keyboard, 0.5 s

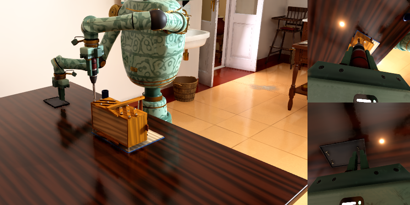R -529 716 1934, 0 100 0, 71 0 -71, 10. L -274 451 1566, 0 100 0, 51 0 86, 35. Base. Camera 757, 0 36 93, 100 -1 0

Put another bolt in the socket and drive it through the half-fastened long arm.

R> f6 s1 q3 L> f2 s1 x10
